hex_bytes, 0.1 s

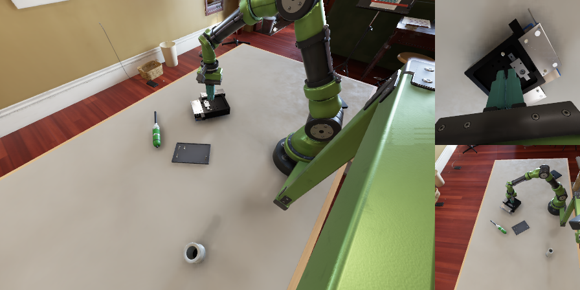R -30 436 597, 0 100 -2, -99 1 17, 5. Camera 537, 0 81 59, 100 0 0

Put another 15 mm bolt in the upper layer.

7507DB8487F873F81BFF8
